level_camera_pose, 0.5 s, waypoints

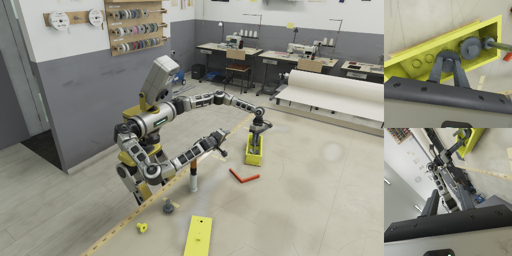R 196 705 1210, 57 21 79, -39 92 5, 40. L 433 887 1441, -6 97 -22, -72 -19 -66, 24. Base. Camera 982, 0 48 88, 100 -1 0
R549676552557521579461592505040 L608722610494597478428481434024 B500500500

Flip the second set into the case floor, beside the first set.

R549676553557520579461592505040 L608723610494597479428481434000
